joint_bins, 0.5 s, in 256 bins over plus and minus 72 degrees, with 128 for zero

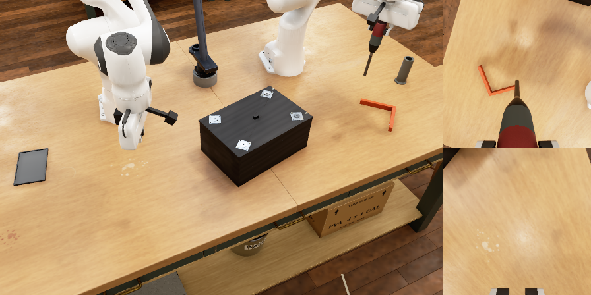R joints 4 -17 -8 150 -3 47 -62, 470 -391 250, 0 0 -100, 87 -50 0, 13. L joints -8 -31 -1 145 1 65 -74, 436 421 358, 1 -2 -100, -90 -43 0, 36. Camera 1279 -528 998, -64 30 -71, 43 91 0

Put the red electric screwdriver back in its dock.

128 128 128 128 128 128 128 42 110 129 118 128 122 127 132 1
